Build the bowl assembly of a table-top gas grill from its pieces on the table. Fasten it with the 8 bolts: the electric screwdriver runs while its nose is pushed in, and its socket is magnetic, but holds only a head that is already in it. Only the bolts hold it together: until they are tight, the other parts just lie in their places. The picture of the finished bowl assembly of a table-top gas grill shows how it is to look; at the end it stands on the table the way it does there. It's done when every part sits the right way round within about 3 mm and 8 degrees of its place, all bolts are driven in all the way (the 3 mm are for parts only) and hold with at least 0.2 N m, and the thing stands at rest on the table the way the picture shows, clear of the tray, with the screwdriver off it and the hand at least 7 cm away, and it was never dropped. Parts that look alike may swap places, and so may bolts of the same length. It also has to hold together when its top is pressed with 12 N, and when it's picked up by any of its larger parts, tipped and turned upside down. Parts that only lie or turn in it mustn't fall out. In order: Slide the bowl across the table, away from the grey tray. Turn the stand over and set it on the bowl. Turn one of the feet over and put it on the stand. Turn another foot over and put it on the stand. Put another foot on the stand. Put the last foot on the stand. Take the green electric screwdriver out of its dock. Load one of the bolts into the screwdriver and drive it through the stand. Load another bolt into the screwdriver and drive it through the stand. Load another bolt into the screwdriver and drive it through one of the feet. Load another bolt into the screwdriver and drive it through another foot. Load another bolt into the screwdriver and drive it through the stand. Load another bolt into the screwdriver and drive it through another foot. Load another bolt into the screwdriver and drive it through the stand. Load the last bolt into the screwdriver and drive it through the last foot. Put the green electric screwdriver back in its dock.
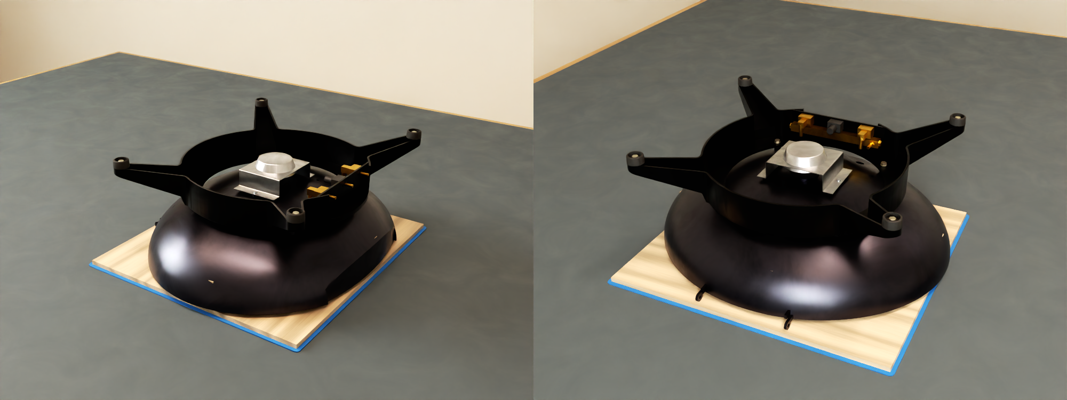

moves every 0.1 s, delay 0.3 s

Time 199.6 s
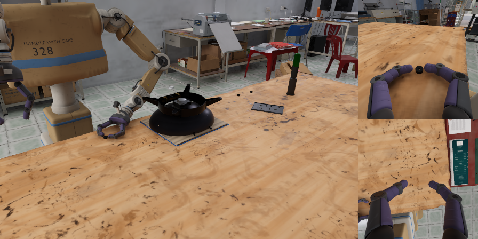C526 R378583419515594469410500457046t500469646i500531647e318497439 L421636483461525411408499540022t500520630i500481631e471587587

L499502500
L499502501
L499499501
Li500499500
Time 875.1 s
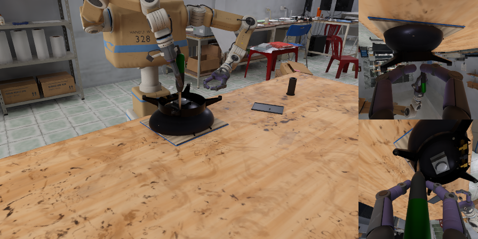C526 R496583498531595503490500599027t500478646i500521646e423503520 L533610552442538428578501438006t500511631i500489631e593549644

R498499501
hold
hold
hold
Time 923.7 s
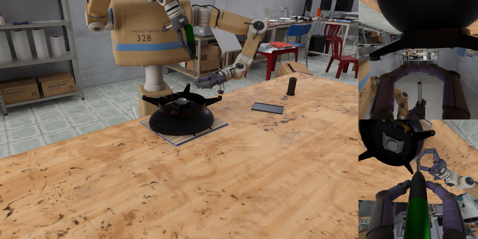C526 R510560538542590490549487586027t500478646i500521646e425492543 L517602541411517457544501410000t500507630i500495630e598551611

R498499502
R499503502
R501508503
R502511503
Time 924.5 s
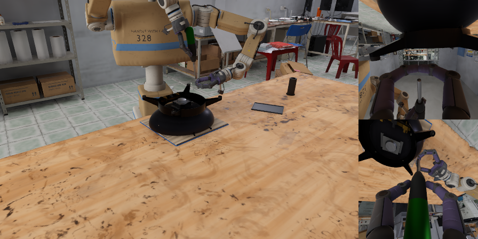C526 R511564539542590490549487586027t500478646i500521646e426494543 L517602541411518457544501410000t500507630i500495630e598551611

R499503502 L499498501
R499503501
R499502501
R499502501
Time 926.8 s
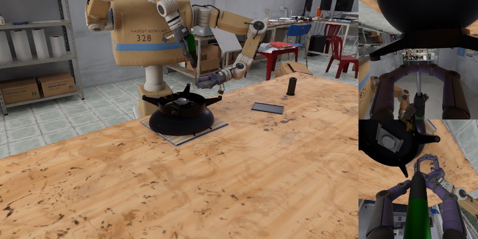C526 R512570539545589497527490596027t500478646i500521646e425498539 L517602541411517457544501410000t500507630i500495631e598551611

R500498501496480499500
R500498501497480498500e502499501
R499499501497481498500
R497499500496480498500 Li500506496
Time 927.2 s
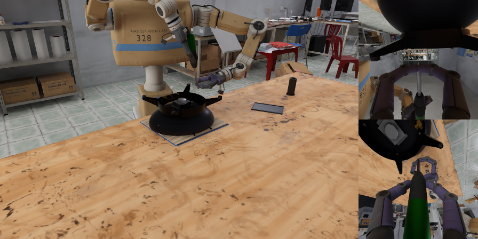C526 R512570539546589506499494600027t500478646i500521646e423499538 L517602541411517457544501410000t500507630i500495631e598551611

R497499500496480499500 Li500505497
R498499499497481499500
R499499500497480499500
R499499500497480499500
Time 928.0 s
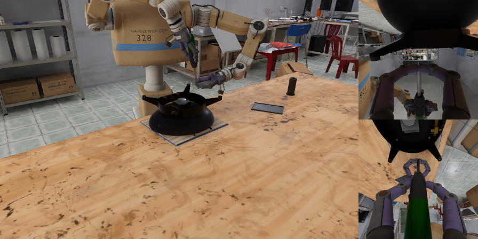C526 R512570538541588523446503584027t500478646i500521646e426499539 L517602541411517457544501410000t500507630i500494631e598551611

hold
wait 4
R498498501
R498496501
R498495501
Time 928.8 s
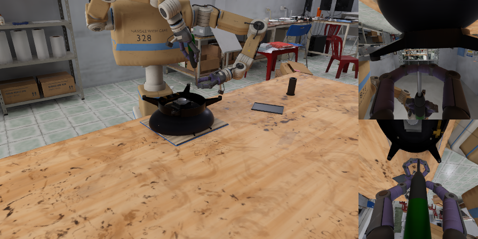C526 R512570538540588524442505581027t500478646i500521646e427499539 L517602541411517457544501410000t500507630i500495631e598551611

Ri500461478 L499498501
hold
hold
R498497502
hold
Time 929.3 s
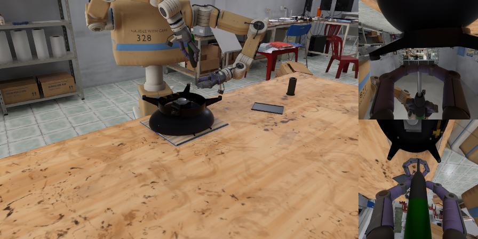C526 R512570538540588524442505581027t500478646i500521646e427498540 L517601541411517457544500410000t500507630i500495631e598550611

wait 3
R499499500
R499501500
R499501500501505500500
R498499501502513501500
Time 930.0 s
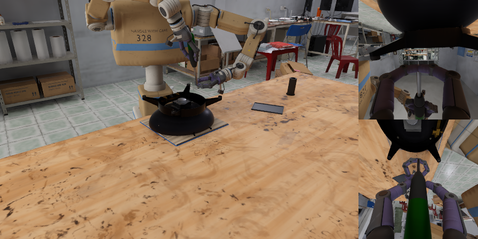C526 R511569539540588524442505581027t500478646i500521646e426498540 L517601541411517457544501410000t500507630i500495631e598550611

R497499502503519501500
R497499502503520501500
R498499502503520501500
R499499503504520501500
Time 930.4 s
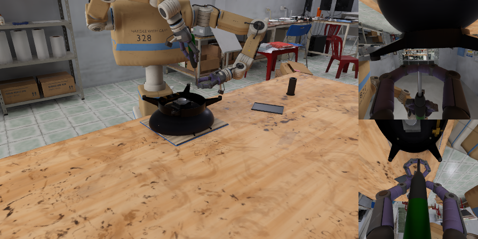C526 R512570538542588522448503585027t500478646i500521646e426499539 L517601541411518457544501410000t500507630i500495631e598550611

R499499503504520501500 Li500506496
R499498503503520501500 Lt500496498i500507496
R498498504503520501500 Lt500497499i500505497
R497499504503520502500i500461479e503498503
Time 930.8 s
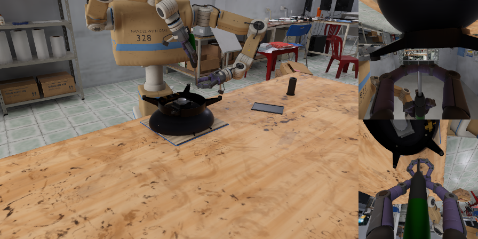C526 R512570538545588514474498597027t500478646i500521646e423499537 L517602541411518457544501410000t500507630i500494631e598551611

R497499502504519502500 Lt500497498
R498499502503519501500
R498499501503520501500
R499498501503520501500
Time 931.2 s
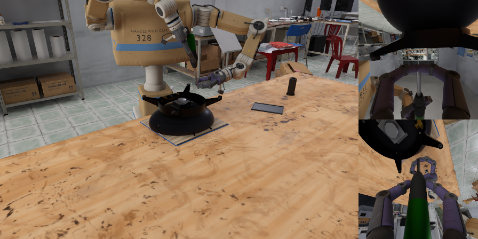C526 R511570539546589504503494600027t500478646i500521646e423499538 L517601541411517457544501410000t500507630i500494631e598551611

R500498501504519501500
R501497501503519501500
R500498502502515501500
R499499503
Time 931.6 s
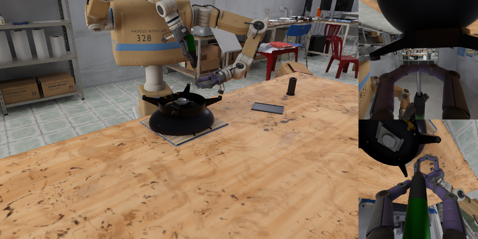C526 R511570539545589496531489595027t500478646i500521646e425499539 L517601541411517457544500410000t500507630i500494631e598551611

Li500506496
Lt500496497i500507495
Lt500495497i500508495
Li500509494
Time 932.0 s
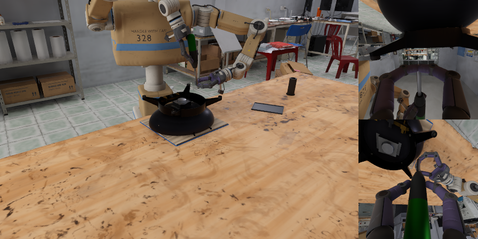C526 R512570539543590490549487586027t500478646i500521646e428498541 L517601541411517457544501410000t500507630i500494631e598550611

hold
Lt500494496i500510493
R498497501 Li500511493
R498496501 Lt500493496
R498496501e501497502 Lt500496497i500508495
Lt500497498i500505496
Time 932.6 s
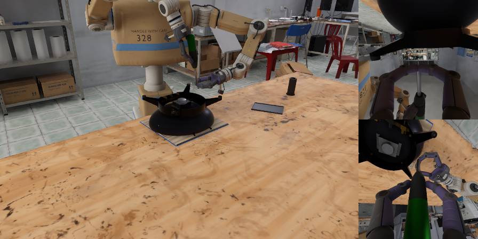C526 R512571539542590490549487586027t500478646i500521646e428498541 L517601541411517457544501410000t500507630i500494631e598551611

hold
hold
Li500506497
hold
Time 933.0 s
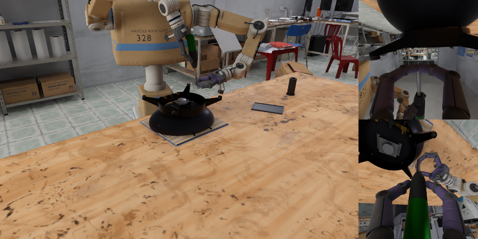C526 R512570539542590490549487586027t500478646i500521646e428497541 L517601541411517457544500410000t500507630i500494631e598550611

Lt500499499i500503498
Lt500500499i500500499
Lt500502500i500498500
Lt500504500i500496500
Li500496500
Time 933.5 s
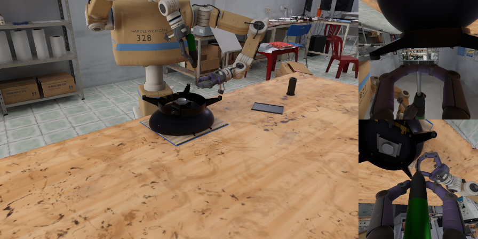C526 R512570539542590490549487586027t500478646i500521646e428498541 L517601541411517457544501410000t500507630i500494631e598550611

hold
Li500498500
hold
R498497501
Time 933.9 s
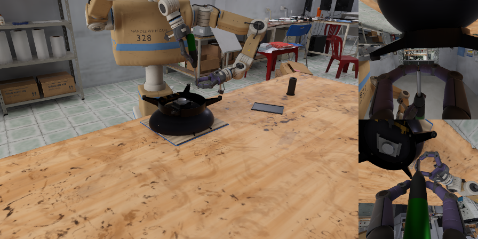C526 R512570539542590490549487586027t500478646i500521646e428497541 L517601541411518457544501410004t500511630i500491630e598550611

R498495500
R498492500
R497489501
R497488501
R496488500
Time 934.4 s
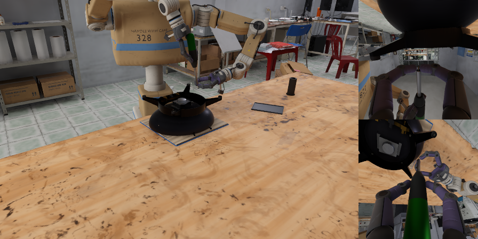C526 R512569539542590490549487586027t500478646i500521646e428497541 L517601541411517457544501410005t500511630i500489630e598550611

R497491499
R497494500
hold
hold
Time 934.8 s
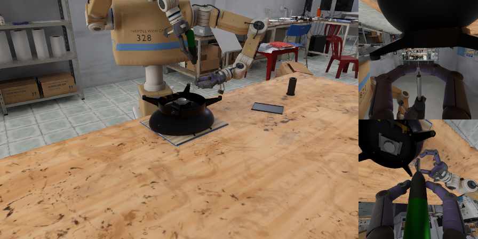C526 R511566539543590490549487586027t500478646i500521646e427495542 L517601541411517457544501410005t500511630i500489630e598550611

hold
hold
hold
hold
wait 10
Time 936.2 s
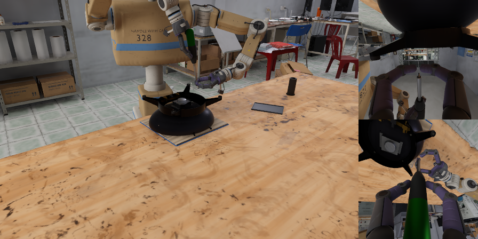C526 R511565539542590490549487586027t500478646i500521646e426495542 L517601541411517457544501410005t500511630i500489630e598550611

hold
hold
hold
hold
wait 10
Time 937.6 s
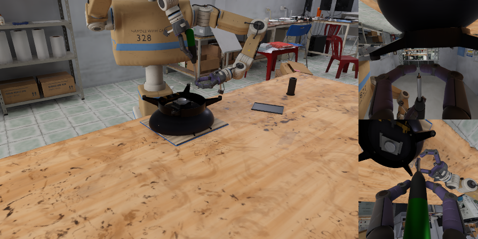C526 R511565539542590490549487586027t500478646i500521646e426495542 L517601541411517457544501410005t500511630i500489630e598550611

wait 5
B500502505
B498508518
L500499501 B496516535
B495524551
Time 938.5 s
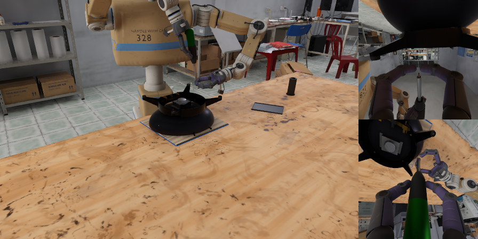C526 R511565539542590490549487586027t500478646i500521646e426495542 L517601541411517457544501410005t500511630i500489630e598550611

B494529561
B493532569
B492532571
B493530565
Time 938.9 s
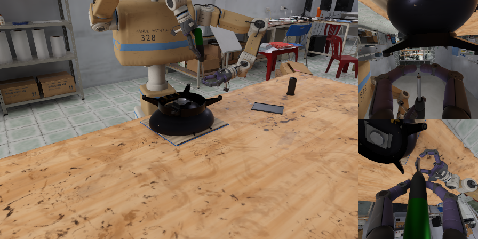C526 R523565546543590494541487590027t500478646i500521646e439495542 L528601549416518449552500414005t500511630i500489630e604550626

B494526556
B496519541
B498511523
hold
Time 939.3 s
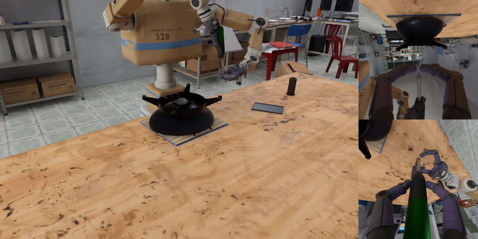C526 R548565566543590502523487596027t500478646i500521646e465495546 L553601570427517434567501426005t500511630i500489630e611550659

hold
hold
hold
hold
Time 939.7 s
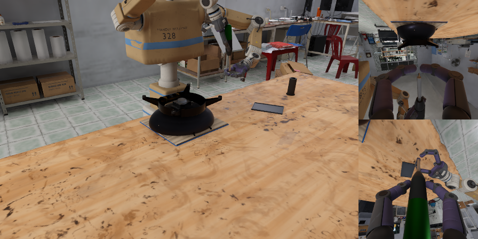C526 R556565576543590505515487598027t500478646i500521646e475495548 L561601579432517429573501431005t500511630i500489630e613550673

hold
hold
hold
hold
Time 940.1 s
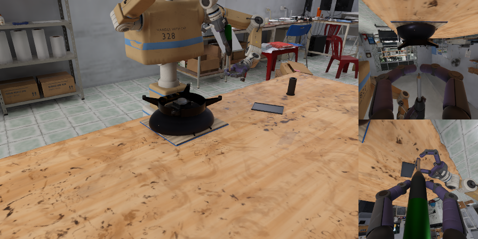C526 R556565576543590505515487598027t500478646i500521646e476495549 L561601579432518429573501431005t500511630i500489630e613550673

hold
hold
hold
hold
hold
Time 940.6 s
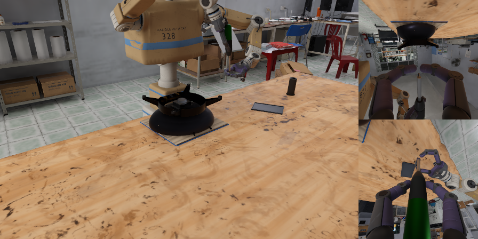C526 R556565575543590505515487598027t500478646i500521646e476495549 L561601579432517429572501431005t500511630i500489630e613550673

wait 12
R497498496500501500500 L501498502
R495497491500503501500 L504497504
R492497481499505502500 L511493505503499498500
R490497471499507503500 L520489504506497496500
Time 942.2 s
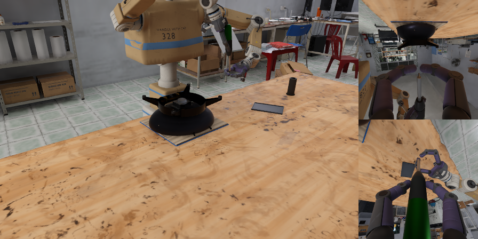C526 R556565575543590505515487598027t500478646i500521646e476495549 L561601579432517429572501431005t500511630i500489630e613550673

R488497461499510504500 L530484498511495493500
R487498456499512504500 L538479491515493491500
R486498454498513504500 L543476486518491489500
R486497454498513504500 L544476484519491487500
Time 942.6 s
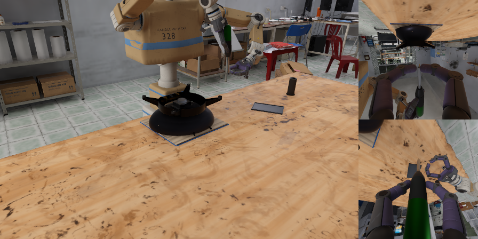C526 R553565566540591501524488596027t500478646i500521646e474495547 L567599581435524428574502433005t500511630i500489630e613547677

R485496454498513504500 L545477483519490487500
R486495453498512504500 L546476481519489486500e499462472
R486496453497512504500 L543479482518489487500
R485497454497513503500 L537481484516490488500
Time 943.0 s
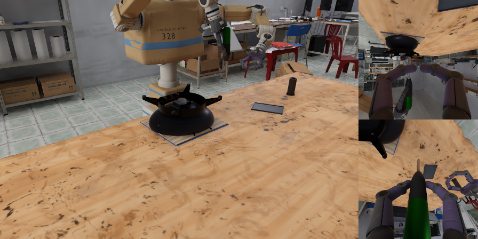C526 R549565549535593494539491592027t500478646i500521646e470495543 L583592576447547429581505442005t500511630i500489630e614534678

R487499459497512503500 L527486489513493491500
R488500466497509502500 L516489492509495494500
R492501479498506501500 L507494496504497497500
R494501488
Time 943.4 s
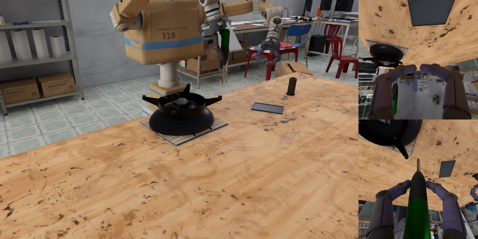C526 R543564527528595485557497582027t500478646i500521646e468494541 L603584568469572438590502457005t500511630i500489630e613521668

hold
R498498499499501500500
R498498500
hold
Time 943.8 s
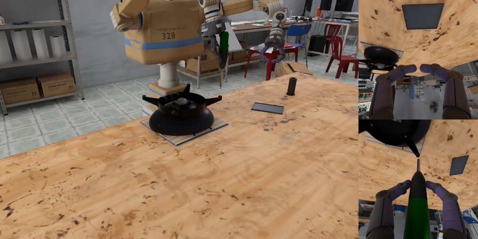C526 R540566519525595481563499578027t500478646i500521646e469496540 L607582566474576441592501460005t500511630i500489630e612517663

hold
hold
hold
hold
hold
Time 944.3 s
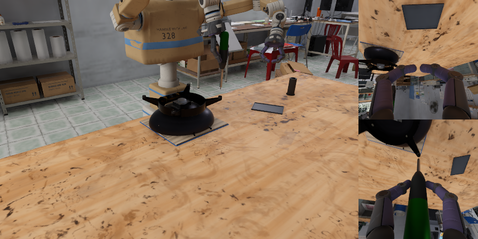C526 R540566519524595480563500577027t500478646i500521646e469496540 L607582566474576441592501460005t500511630i500489630e612517663

hold
hold
hold
hold
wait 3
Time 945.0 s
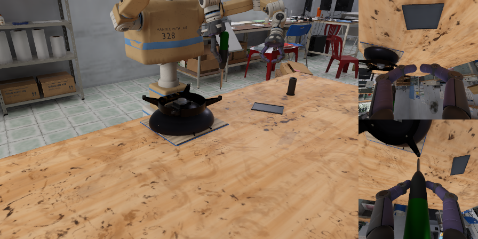C526 R540566519524595480563500577027t500478646i500521646e469496540 L607582566474576441592501460005t500511630i500489630e612517663

hold
hold
hold
hold
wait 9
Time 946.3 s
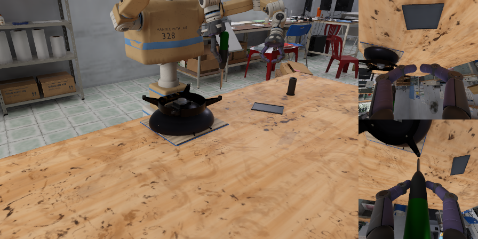C526 R540566519524595480563500577027t500478646i500521646e469496540 L607582566474576441592501460005t500511630i500489630e612517663

hold
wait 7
R498499501
R498501501
R498504501
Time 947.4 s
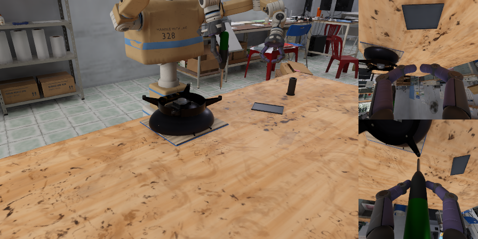C526 R540566519524595480563500577027t500478646i500521646e469496540 L607582566474576441592501460005t500511630i500489630e612517663

R498508501
R498510501
R498511501
R498509500e502505499
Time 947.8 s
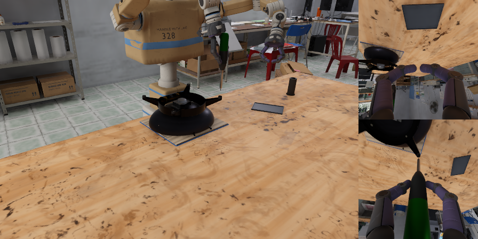C526 R540567519524595480563500577027t500478646i500521646e469496540 L607582566474576441592501460005t500511630i500489630e612517663

R498507500
R498504500
R498502501
hold
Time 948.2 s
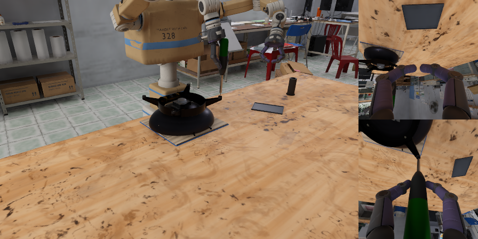C526 R540572519524595480563500577027t500478646i500521646e469499539 L607583566474576441592501460005t500511630i500489630e612517663

hold
hold
hold
hold
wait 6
